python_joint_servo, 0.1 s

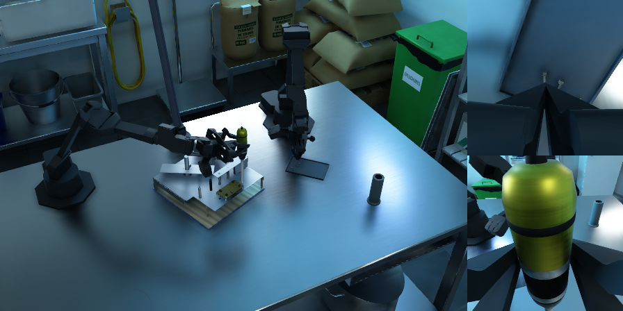R joints 46 33 62 69 48 100, 405 91 260, -5 95 -31, 100 5 1, 34. L joints 23 -4 133 0 50 -93, 310 362 36, 0 0 -100, 90 -44 0, 0. Camera 1635 -504 1308, -71 32 -63, 42 91 -1
right.servo_j([0.802, 0.571, 1.082, 1.213, 0.835, 1.746])
right.gripper.move(0.034)
left.servo_j([0.409, -0.063, 2.323, -0.001, 0.879, -1.616])
left.gripper.move(0.000)

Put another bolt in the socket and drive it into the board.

right.gripper.move(0.029)
left.servo_j([0.408, -0.047, 2.335, 0.000, 0.852, -1.619])
